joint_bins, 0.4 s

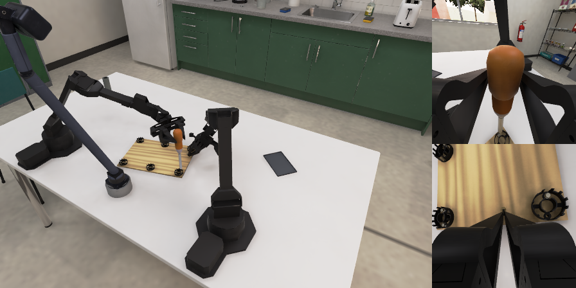R joints 37 21 109 42 56 89, 312 -138 783, -31 46 -83, 94 26 -20, 2. L joints 65 37 73 97 47 71, 197 -177 960, -38 -91 -15, -92 38 1, 37. Camera -491 -757 1633, 68 40 -62, 52 -86 0

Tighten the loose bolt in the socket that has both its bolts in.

128 128 128 128 128 128 0 130 117 148 134 127 116 122
